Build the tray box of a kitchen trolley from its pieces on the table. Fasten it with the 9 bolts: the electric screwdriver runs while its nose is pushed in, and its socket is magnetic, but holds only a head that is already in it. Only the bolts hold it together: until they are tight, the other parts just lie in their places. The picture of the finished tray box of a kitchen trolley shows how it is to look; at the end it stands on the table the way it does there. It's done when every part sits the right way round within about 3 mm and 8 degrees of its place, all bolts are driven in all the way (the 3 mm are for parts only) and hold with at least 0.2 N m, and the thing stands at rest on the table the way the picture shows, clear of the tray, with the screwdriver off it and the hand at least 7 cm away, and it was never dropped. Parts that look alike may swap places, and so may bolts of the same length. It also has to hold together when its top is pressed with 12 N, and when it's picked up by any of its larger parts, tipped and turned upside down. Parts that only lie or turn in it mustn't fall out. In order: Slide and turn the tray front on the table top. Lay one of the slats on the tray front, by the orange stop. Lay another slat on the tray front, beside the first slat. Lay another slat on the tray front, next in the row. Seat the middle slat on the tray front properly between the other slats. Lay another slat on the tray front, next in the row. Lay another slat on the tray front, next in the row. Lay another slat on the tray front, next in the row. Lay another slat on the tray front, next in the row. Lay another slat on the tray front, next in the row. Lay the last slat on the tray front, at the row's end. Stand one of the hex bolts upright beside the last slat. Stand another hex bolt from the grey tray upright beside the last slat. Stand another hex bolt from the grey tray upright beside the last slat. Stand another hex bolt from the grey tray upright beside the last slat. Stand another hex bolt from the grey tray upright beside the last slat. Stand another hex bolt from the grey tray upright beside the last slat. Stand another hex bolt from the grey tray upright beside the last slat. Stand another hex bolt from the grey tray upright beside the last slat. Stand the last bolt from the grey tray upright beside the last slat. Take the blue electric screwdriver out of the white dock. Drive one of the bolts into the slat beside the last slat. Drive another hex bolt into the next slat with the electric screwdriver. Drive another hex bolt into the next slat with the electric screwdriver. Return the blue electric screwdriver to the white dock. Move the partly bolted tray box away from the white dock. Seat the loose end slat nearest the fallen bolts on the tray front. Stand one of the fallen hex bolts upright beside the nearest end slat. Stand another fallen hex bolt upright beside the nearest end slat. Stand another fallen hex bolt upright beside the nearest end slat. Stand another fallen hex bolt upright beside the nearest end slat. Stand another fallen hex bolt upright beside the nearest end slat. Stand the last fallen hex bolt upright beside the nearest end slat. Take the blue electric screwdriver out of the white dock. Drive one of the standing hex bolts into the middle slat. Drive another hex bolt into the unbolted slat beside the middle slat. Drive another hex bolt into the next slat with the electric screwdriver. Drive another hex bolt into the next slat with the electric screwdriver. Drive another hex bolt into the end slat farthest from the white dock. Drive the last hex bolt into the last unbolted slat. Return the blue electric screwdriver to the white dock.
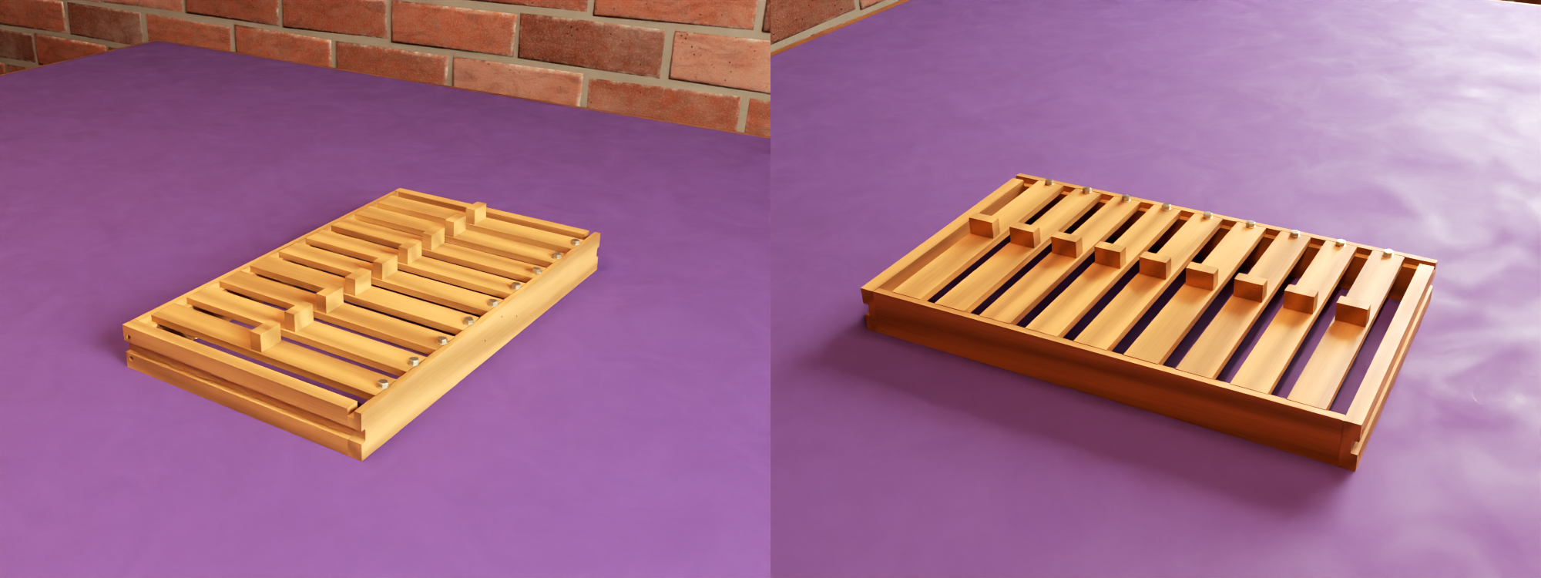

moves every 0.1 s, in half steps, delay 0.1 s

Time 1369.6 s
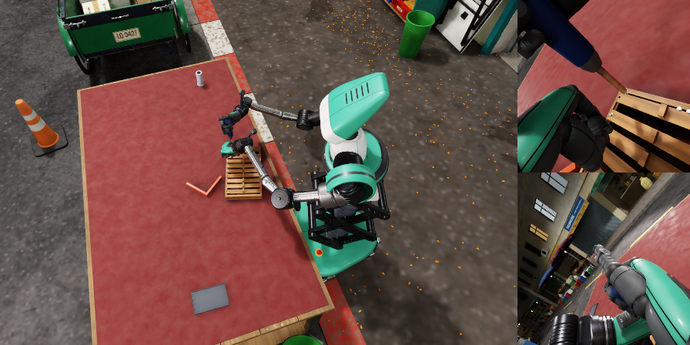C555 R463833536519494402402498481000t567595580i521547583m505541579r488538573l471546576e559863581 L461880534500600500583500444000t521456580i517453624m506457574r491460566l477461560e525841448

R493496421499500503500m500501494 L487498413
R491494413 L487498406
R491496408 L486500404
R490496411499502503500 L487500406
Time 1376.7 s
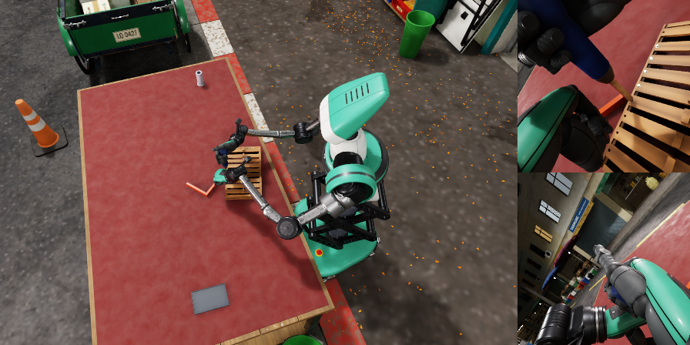C555 R459839496519492402402495481000t566595580i521546582m505541579r488538573l471545575e554867562 L455880494500600500583500444000t521456580i517453624m506457574r491460566l477461560e529844416

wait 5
R501502502
R501504502
hold
R500502500
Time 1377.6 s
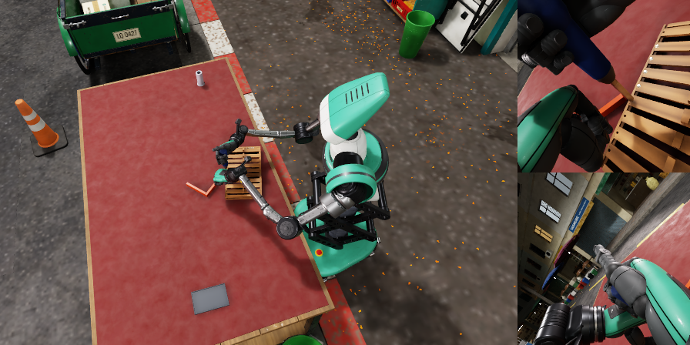C555 R459839496519492402402495481000t566595580i521546582m505541579r488538573l471545575e554867562 L455880494500600500583500444000t521456580i517453624m506457574r491460566l477461560e529844416

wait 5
R500498500
R500494500
hold
R502494499
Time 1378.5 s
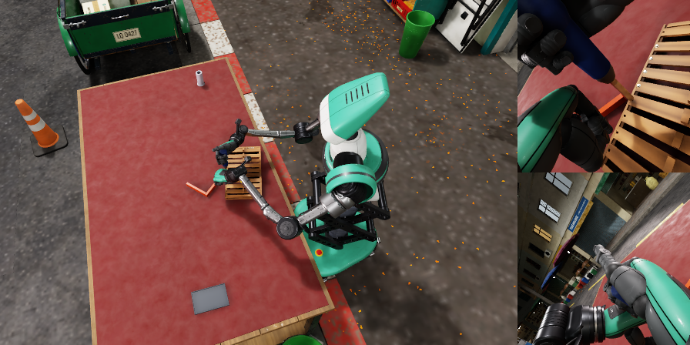C555 R459839496519492402402495481000t566595580i521546582m505541579r488538573l471545575e554867562 L455880494500600500583500444000t521456580i517453624m506457574r491460566l477461560e529844416

hold
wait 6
R500500500
R500504500
hold
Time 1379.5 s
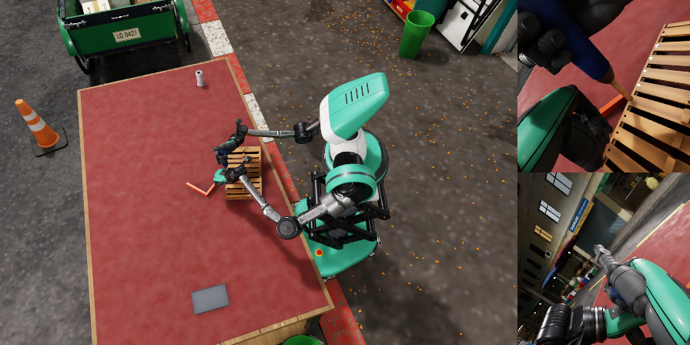C555 R459839496519492402402495481000t566595580i521546582m505541579r488538573l471545575e554867562 L455880494500600500583500444000t521456580i517453624m506457574r491460566l477461560e529844416

hold
R502500499
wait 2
R500500500
hold
R500502500
R501504497
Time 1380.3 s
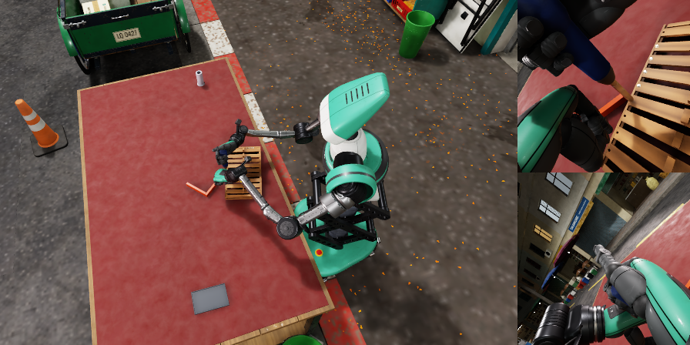C555 R459839495519492402402495481000t566595580i521546582m505541579r488538573l471545575e554867562 L455880494500600500583500444000t521456580i517453624m506457574r491460566l477461560e529844416

hold
R501506497
hold
R502506499
hold
R500506500
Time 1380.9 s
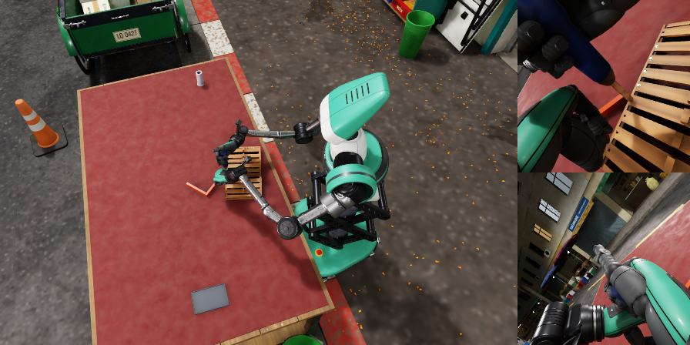C555 R459840495519493402402495481000t566595580i521546582m505541579r488538573l471545575e554867562 L455880494500600500583500444000t521456580i517453624m506457574r491460566l477461560e529844416

R499506498
hold
R500506500
R500506500
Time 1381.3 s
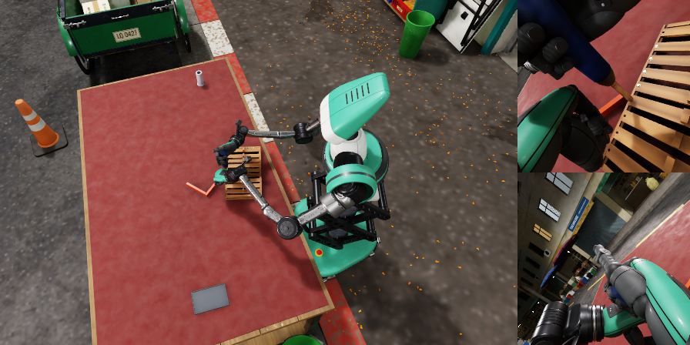C555 R459840495519493402402495481000t566595580i521546582m505541579r488538573l471545575e554867562 L455880494500600500583500444000t521456580i517453624m506457574r491460566l477461560e529844416

R502506499
hold
R500508500
hold
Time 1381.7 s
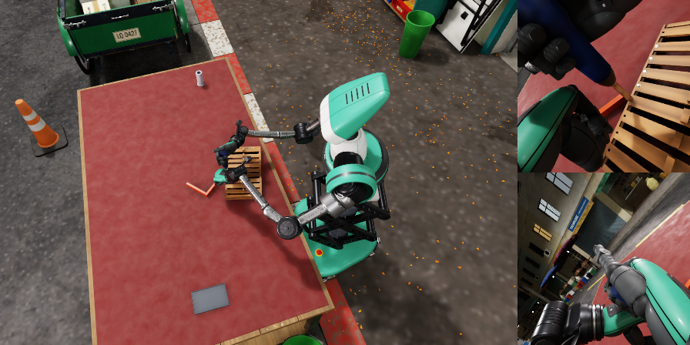C555 R459840495519493402402495481000t566595580i521546582m505541579r488538573l471545575e554867562 L455880494500600500583500444000t521456580i517453624m506457574r491460566l477461560e529844416

hold
hold
R499506498
hold
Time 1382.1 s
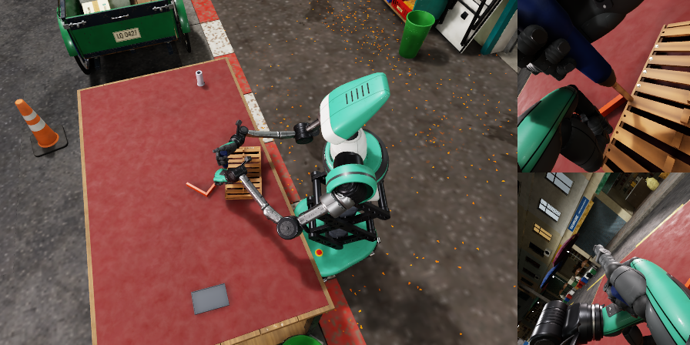C555 R459841495519493402402495481000t566595580i521546582m505541579r488538573l471545575e554867562 L455880494500600500583500444000t521456580i517453624m506457574r491460566l477461560e529844416

hold
R502506499
hold
hold
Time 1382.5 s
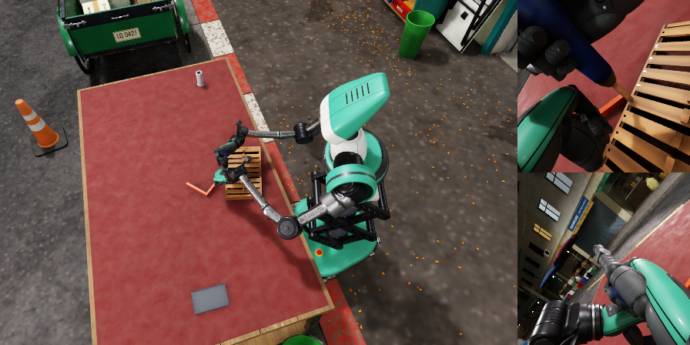C555 R459841495519493402402495481000t566595580i521546582m505541579r488538573l471545575e554867562 L455880494500600500583500444000t521456580i517453624m506457574r491460566l477461560e529844416

hold
hold
R499506498
Re507510468
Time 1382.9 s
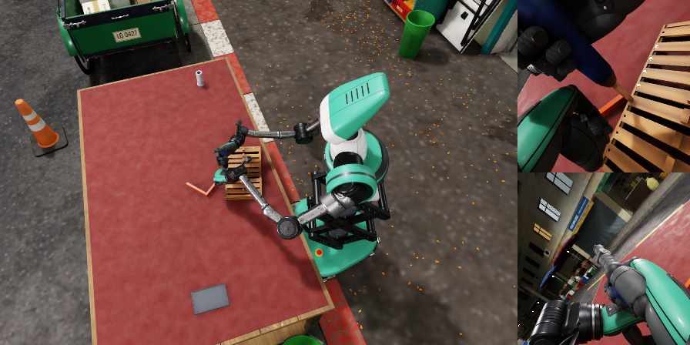C555 R459841495519493402402495481000t566595580i521546582m505541579r488538573l471545575e554867562 L455880494500600500583500444000t521456580i517453624m506457574r491460566l477461560e529844416

hold
hold
R500506500
hold
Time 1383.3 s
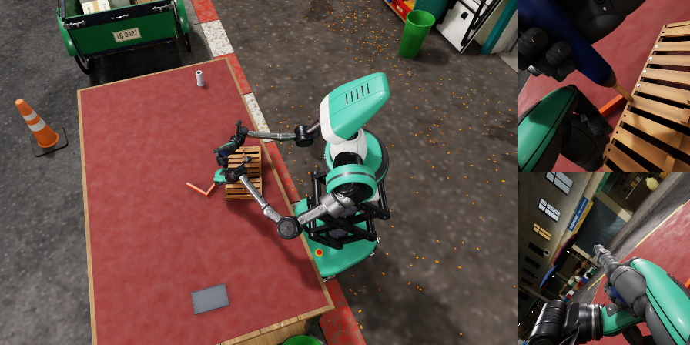C555 R459841494519494402402495481000t566595580i521546583m505541579r488538573l471545575e555868558 L455880494500600500583500444000t521456580i517453624m506457574r491460566l477461560e529844416

R500508500
hold
hold
hold
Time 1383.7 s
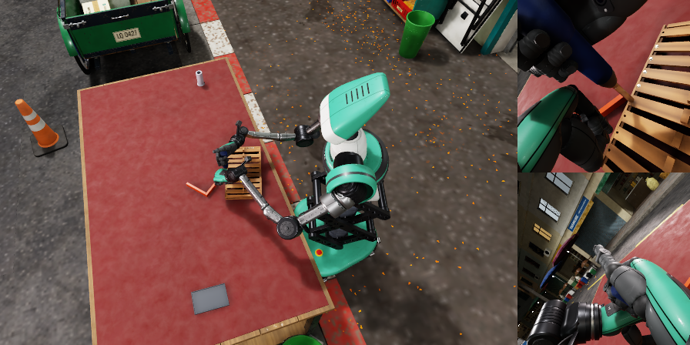C555 R459841495519493402402495481000t566595580i521546583m505541579r488538573l471545575e555868558 L455880494500600500583500444000t521456580i517453624m506457574r491460566l477461560e529844416

R500508500
hold
hold
hold
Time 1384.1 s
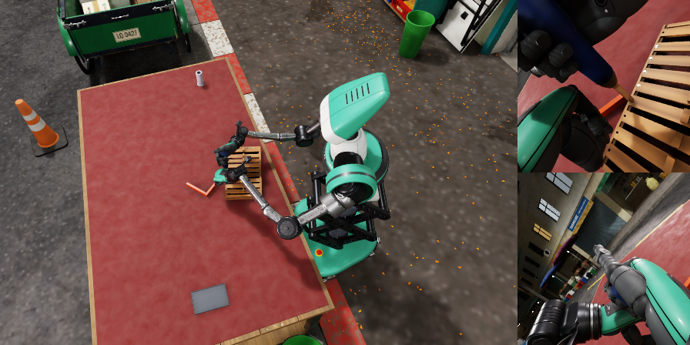C555 R459841495519493402402495481000t566595580i521546582m505541579r488538573l471545575e555868558 L455880494500600500583500444000t521456580i517453624m506457574r491460566l477461560e529844416

R500508500
hold
Ri501500495m500501494r500501496
Ri501499495
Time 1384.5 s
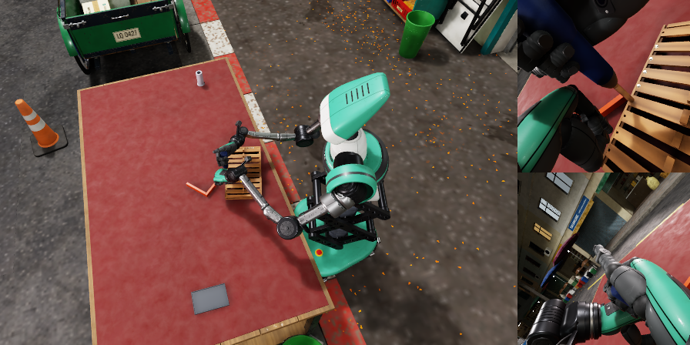C555 R459842495519493402402495481000t567594580i521546582m505540579r488538573l471545575e555868558 L455880494500600500583500444000t521456580i517453624m506457574r491460566l477461560e529844416

hold
R500508500
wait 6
R500510500
hold
R500508500
hold
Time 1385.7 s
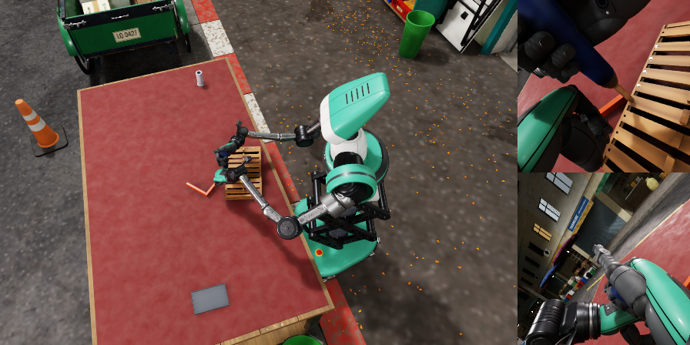C555 R459842495519494402402494481000t567594580i522545582m505540579r488538573l471545575e555869558 L455880494500600500583500444000t521456580i517453624m506457574r491460566l477461560e529844416

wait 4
Re506508474
hold
R499508498
R499506498e504500502
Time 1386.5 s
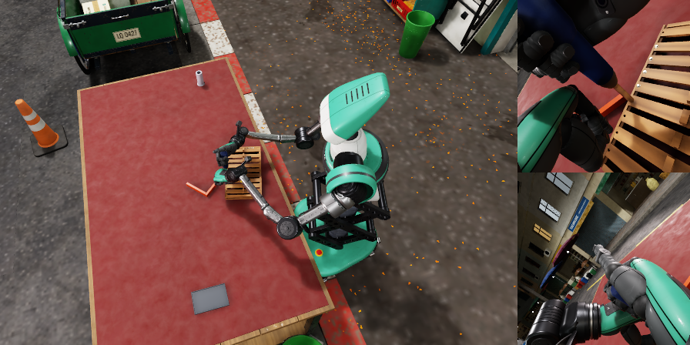C555 R459842495519493402402494482000t567594580i522545582m505540579r488538573l471545575e555869555 L455880494500600500583500444000t521456580i517453624m506457574r491460566l477461560e529844416

R500504500
R499502503e501498513
R496500505496500498500e498496520
R488496511494500494500e494492522
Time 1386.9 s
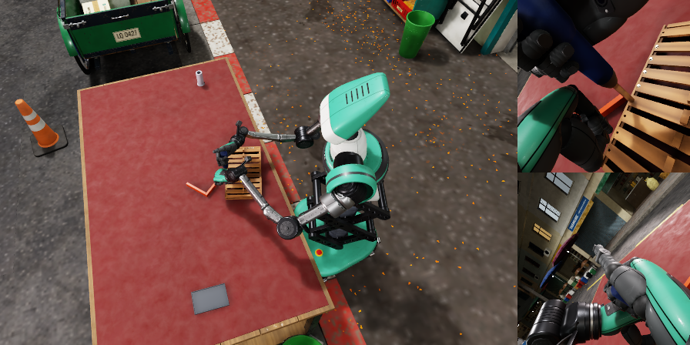C555 R459841495519493402402495481000t567594580i522545582m505540579r488538573l471545575e554868559 L455880494500600500583500444000t521456580i517453624m506457574r491460566l477461560e529844416

R480494518490500490500l500499498e488488523
R472494528481500483500m500501493e484486521
R465496536477500476500e484484516
R460498542473500474500e481484511 L500498500
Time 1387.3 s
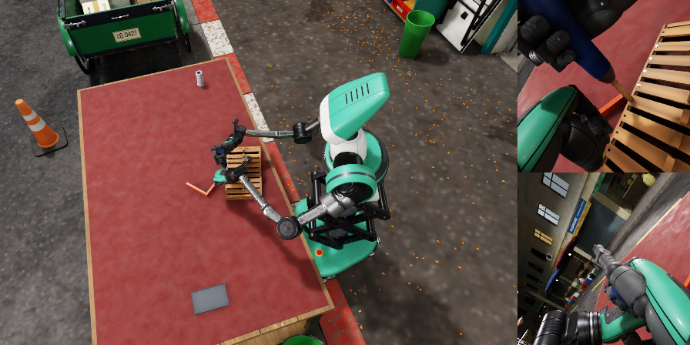C555 R455840498518485403402501481000t567594580i522545582m505540578r488537573l471544575e552866562 L455880494500600500583500444000t521456580i517453624m506457574r491460566l477461560e529844416

R459500540473500474500
R464500534477500476500
R472498528482500480500
R483488519489502488500r500501496
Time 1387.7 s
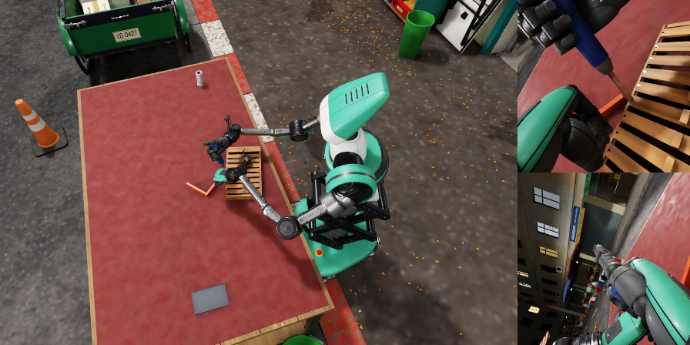C555 R447839507514465407403515480000t567594580i522545582m505539578r488537572l471544574e548863563 L455880494500600500583500444000t521456580i517453624m506457574r491460566l477461560e529844416

R494478510
R505476509
R518478515503500501500
R537480527508500507500e526506538
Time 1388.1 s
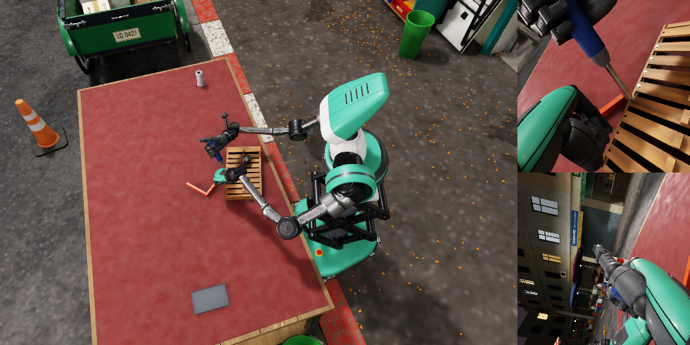C555 R445835510511459409404519480000t567594580i522545582m505539578r488537572l471544574e547862563 L455880494500600500583500444000t521456580i517453624m506457574r491460566l477461560e529844416

R554482541512500514500 L501500502
R570488554516500516500 L504500507
R579492561517498518500 L510500513
R583494563518498520500 L518498527
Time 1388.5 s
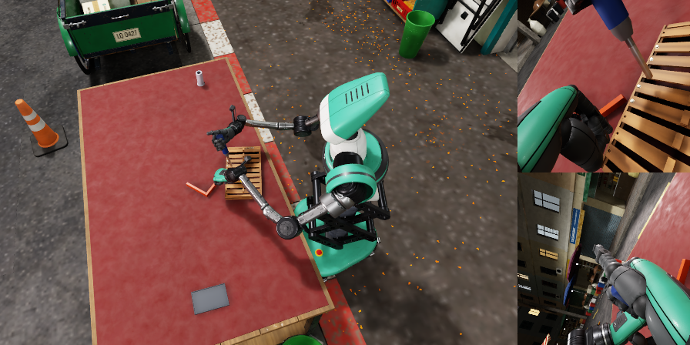C555 R455833518513468406403513482000t567594580i522545582m505539578r488537572l471544574e556865573 L455880494500600500583500444000t521456580i517453624m506457574r491460566l477461560e529844416

R583494563518498520500 L528498544
R581494564518498520500r500501495 L538500566
R576494560518498520500 L546500580
R562500547513498515500e550496534 L550498587
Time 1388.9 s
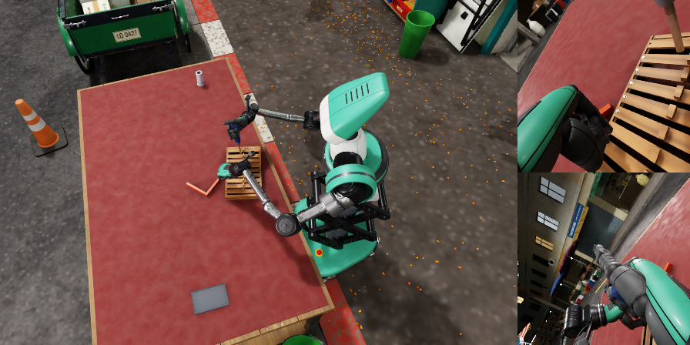C555 R473832532517483403402502483000t567594580i522545582m505539578r488537572l471544574e570866584 L460880503500600500583500444000t521456580i517453624m506457574r491460566l477461560e529845421

R545504534509498511500i500500495 L551498588
R525506520506498506500 L551498588
R512506509 L549500585e497500559
L543500574
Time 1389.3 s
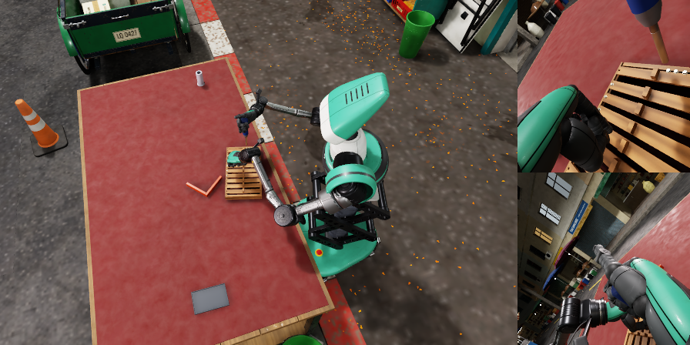C555 R483833540518491402402496482000t567594580i522545582m505539578r488537572l471544574e579866589 L471880523500600500583500444000t521456580i517453624m506457574r491460566l477461560e527847433

L536498562
L525500543
L518500527
hold
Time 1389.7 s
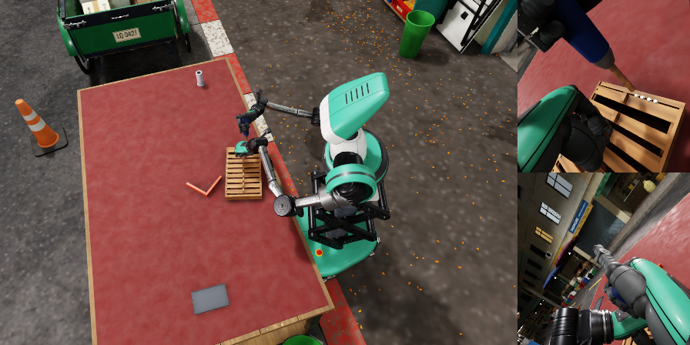C555 R483834540518491402402496482000t567594580i522545582m505539578r488537572l471544574e579866589 L479880536500600500583500444000t521456580i517453624m506457574r491460566l477461560e527847443

hold
L500500500
R500498500501500502500
hold
